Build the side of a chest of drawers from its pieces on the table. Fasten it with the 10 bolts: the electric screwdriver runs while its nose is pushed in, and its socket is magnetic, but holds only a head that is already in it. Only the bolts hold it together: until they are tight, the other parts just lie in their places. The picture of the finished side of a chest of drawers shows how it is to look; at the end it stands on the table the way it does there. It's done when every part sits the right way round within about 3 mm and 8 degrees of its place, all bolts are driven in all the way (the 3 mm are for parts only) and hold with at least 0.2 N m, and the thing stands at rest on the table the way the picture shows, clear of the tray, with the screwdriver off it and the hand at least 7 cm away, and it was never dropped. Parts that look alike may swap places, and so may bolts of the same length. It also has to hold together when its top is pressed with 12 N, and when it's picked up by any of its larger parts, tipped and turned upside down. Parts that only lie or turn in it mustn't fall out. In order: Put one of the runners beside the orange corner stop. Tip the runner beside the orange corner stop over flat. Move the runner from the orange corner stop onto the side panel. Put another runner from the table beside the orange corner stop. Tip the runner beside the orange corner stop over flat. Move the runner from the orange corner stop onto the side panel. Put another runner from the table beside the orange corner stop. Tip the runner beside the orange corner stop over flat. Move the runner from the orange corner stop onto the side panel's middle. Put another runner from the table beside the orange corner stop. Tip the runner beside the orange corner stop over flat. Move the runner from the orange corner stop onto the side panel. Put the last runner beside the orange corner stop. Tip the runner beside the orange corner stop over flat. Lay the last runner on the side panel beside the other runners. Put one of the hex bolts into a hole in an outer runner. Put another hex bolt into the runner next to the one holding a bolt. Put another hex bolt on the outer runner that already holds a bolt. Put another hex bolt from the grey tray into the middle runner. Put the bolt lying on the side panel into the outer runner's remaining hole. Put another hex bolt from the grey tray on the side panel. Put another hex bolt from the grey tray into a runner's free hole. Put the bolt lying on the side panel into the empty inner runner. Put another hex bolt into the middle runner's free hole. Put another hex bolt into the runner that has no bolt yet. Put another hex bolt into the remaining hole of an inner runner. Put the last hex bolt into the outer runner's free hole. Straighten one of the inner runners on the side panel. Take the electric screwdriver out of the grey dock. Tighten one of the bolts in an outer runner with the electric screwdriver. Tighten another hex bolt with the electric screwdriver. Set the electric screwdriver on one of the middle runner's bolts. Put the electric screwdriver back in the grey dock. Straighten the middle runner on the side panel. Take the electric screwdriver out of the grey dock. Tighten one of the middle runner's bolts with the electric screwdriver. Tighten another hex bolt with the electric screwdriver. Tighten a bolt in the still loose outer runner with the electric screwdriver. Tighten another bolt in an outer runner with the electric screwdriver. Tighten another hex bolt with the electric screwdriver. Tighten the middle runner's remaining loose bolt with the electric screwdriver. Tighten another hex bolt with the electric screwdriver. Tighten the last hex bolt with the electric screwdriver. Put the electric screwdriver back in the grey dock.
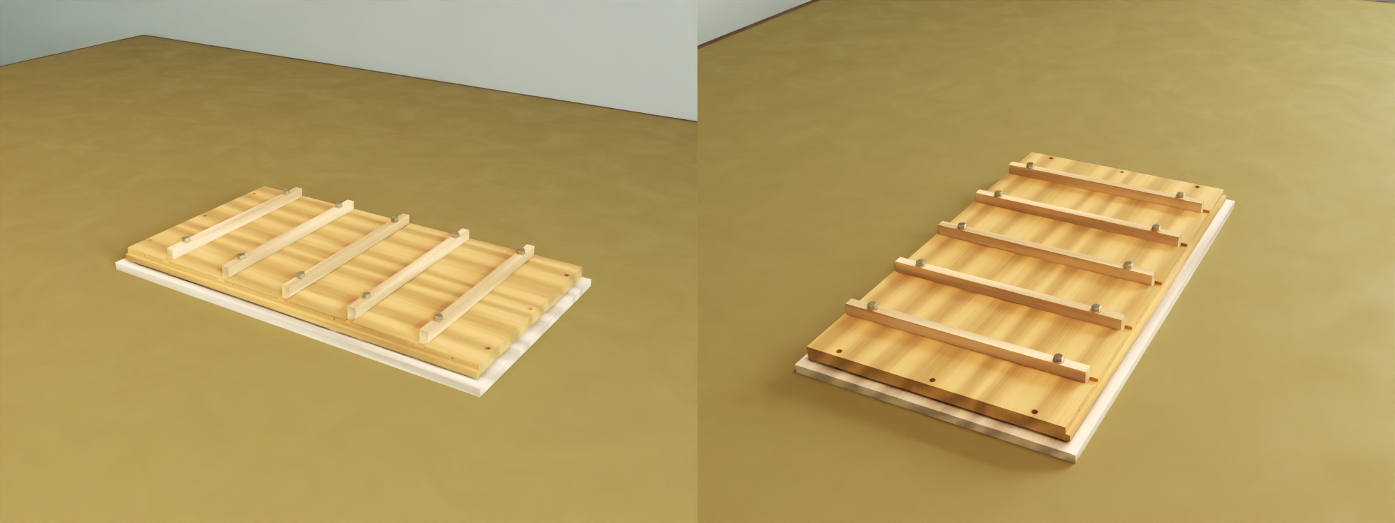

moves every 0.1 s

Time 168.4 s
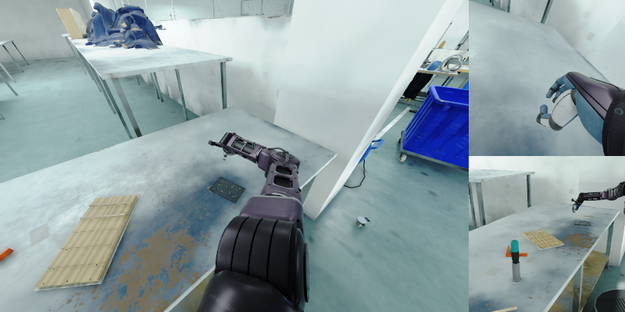C540 R490637413478597506529501596008t515525591i515554591m506537562r492534555l482533550e535584335 E430539

R547500503500515500500
R547499504501515500500
R548499505501515499500
R546502505500514499500
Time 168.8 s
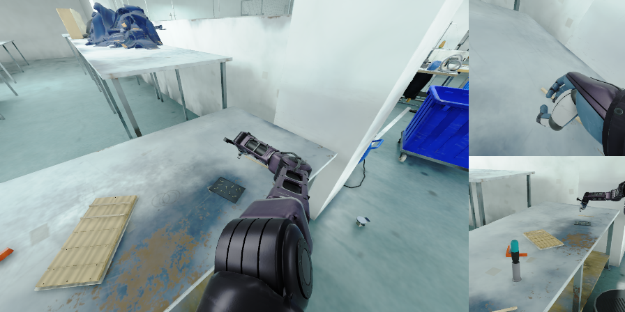C540 R512637416480597511551500586008t515525591i515554591m506537562r492534555l482533550e542586331 E430539

R543505504500514499500e506500497
R538506504500512499500
R532506504500510499500
R524509502500508500500
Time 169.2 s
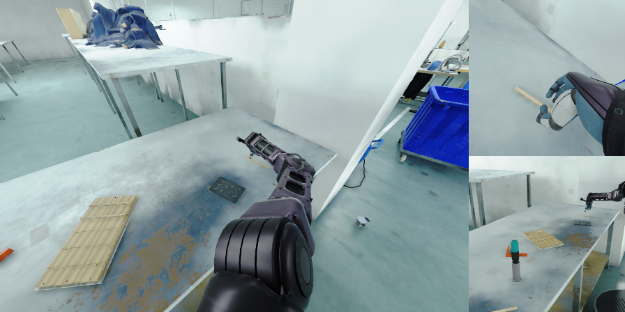C540 R528640418482597514564501577008t515525591i515554591m506537562r492534555l482533550e544586330 E430539

R516511501501505500500
R507513500
R502514499500501499500
R499512499
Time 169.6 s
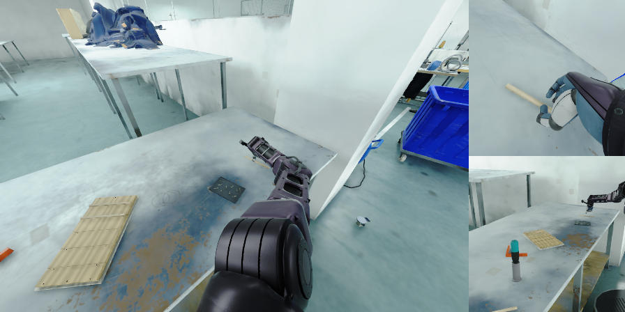C540 R531646419483597515567500575008t515525591i515554591m506537562r492534555l482533550e543588330 E430539

R499508498
hold
hold
R499499499
hold
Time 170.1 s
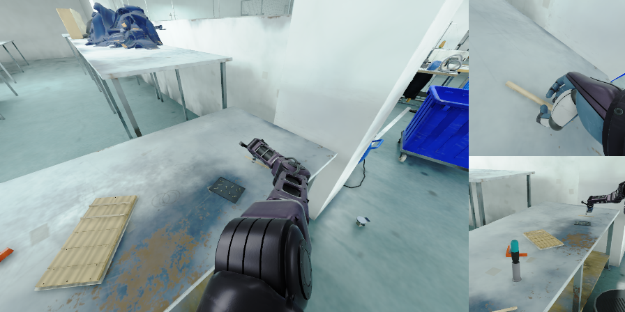C540 R531647418483598515567500575008t515525591i515554591m506537562r492534555l482533550e542589330 E430539

hold
hold
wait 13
R500501500
R502505503
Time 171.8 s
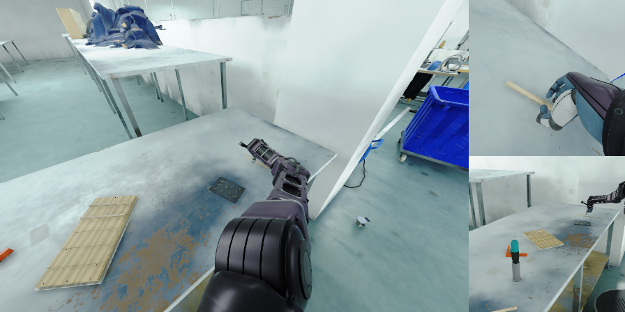C540 R531648419483598515567500575008t515525591i515554591m506537562r492534555l482533550e541589330 E430539

R503508505500501500500
R503510505
R502510503500501500500
R501509501
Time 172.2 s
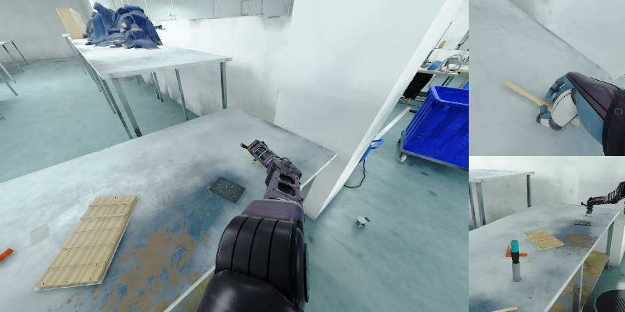C540 R532651421483598515567501574008t515525591i515554591m506537562r492534555l482533550e536591332 E430539

R500507499
R500505499
hold
R500501498
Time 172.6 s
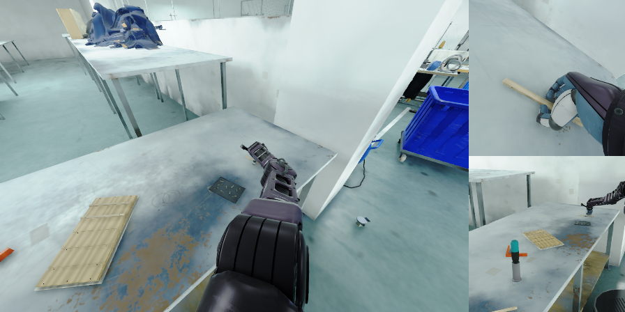C540 R532654422483597515568501574008t515525590i515554591m506537562r492534555l482533550e533592333 E430539

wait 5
Rt499499501
Rt499505500i500495500
R499500499
Rt500504500
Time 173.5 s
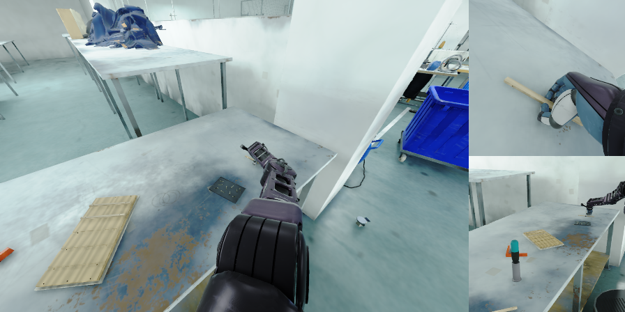C540 R532654422483597515568501574002t514529590i515550591m506537562r492534555l482533550e533592333 E430539

Ri500495500
R500500498
Rt500499499i500498499
Rt501505497i502494496m500500498r500500498l501500498
Rt501511494i502490493m500500497
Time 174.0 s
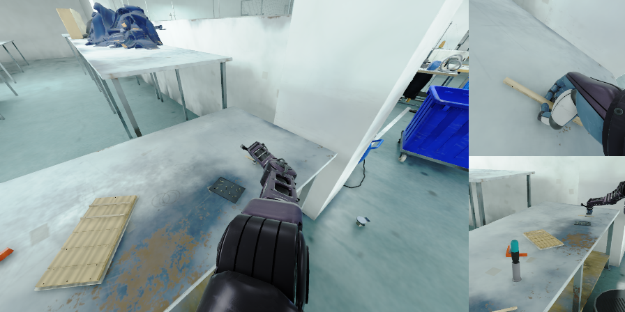C540 R532654422483598515568501574001t515528589i516548591m506537561r492534555l482533550e533592333 E430539

Rt501512494i502489493r500500497l501500498
Rt502514493i502487492m500500497l500500498
Rr500500498l500500498
Rm500500497r500500498l500500498e497504499
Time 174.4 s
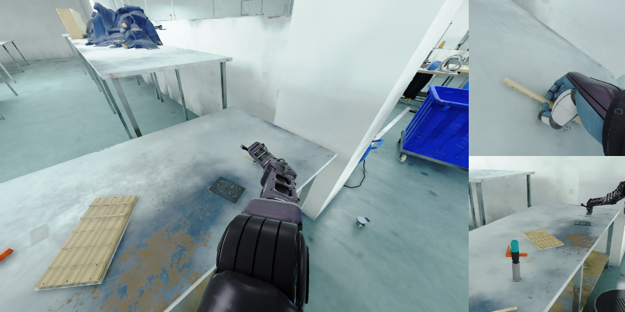C540 R532654422483598515568500574000t515529589i516547591m506537558r492534552l482533547e533592333 E430539

R499498498r500500498l500500498
R499495499i503487492m500500497r500500498
R499491499r500500498l500501498
R499486499m500500498r500501498
